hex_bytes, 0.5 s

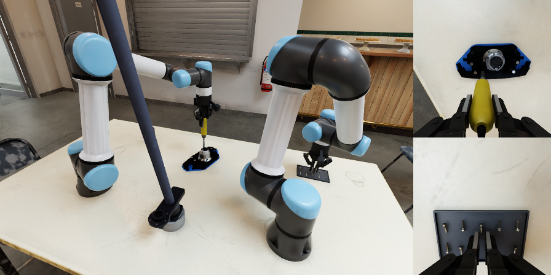R 532 641 867, 0 100 0, -94 0 34, 7. L -10 474 1039, 0 100 0, -63 0 -77, 29. Camera 682, 0 48 88, 100 -1 0

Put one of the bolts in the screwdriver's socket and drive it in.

800800800800800800E5C7FF802823800800800C53
